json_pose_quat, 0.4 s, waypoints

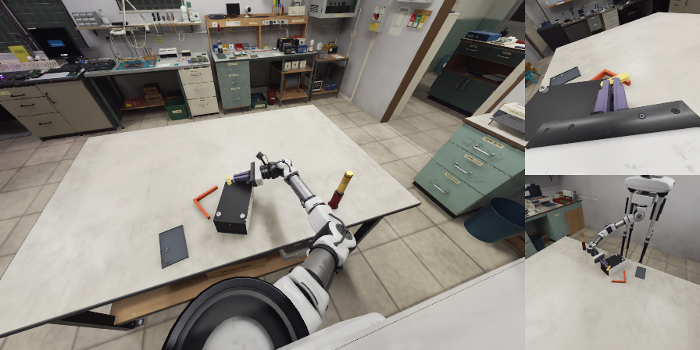R 803 -71 120, 25 93 -25, 97 -26 0, 6. Base. Head -17 47. Camera 247 -23 714, 66 -20 -73, -29 -96 0
{"arm": {"position": [0.803, -0.071, 0.120], "rotation": [0.372, -0.628, -0.480, -0.487], "gripper": 0.006}, "base": [0.000, 0.000, 0.000], "head": [-0.298, 0.813]}

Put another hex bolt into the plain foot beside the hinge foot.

{"arm": {"position": [0.803, -0.071, 0.118], "rotation": [0.373, -0.627, -0.481, -0.487], "gripper": 0.000}, "head": [-0.296, 0.813]}
